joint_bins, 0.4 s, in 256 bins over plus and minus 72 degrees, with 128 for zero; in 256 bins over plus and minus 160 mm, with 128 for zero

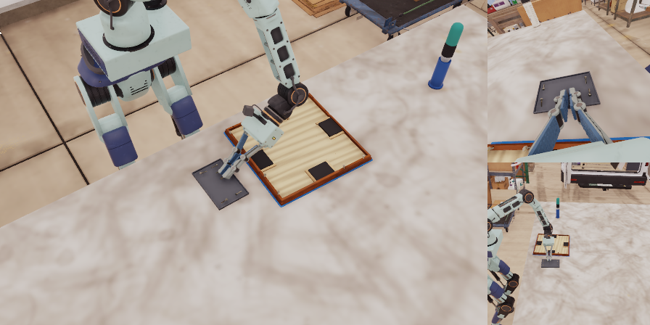R joints -37 65 -5 92 -47 65 -24, 475 46 24, 7 -82 -57, -100 -8 0, 6. Torso joints 356. Base. Camera 1208 -375 1099, -53 34 -78, 56 83 -1

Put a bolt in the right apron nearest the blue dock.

129 124 129 130 129 129 127 0 128 128 128 128
